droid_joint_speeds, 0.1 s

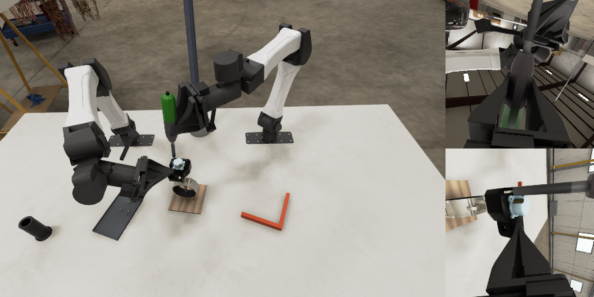R joints 17 19 86 52 30 25, 372 -38 200, -8 88 -46, -5 46 89, 1. L joints 43 -21 119 -4 72 4, 323 -18 312, 49 -87 -8, 86 50 -9, 30. Camera 752 130 717, -66 -3 -75, 0 100 -3

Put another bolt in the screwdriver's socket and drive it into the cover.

[0.00, 0.00, 0.00, 0.00, 0.00, 0.00, 0.99, 0.00, 0.00, 0.02, 0.00, 0.00, 0.00, 0.73]
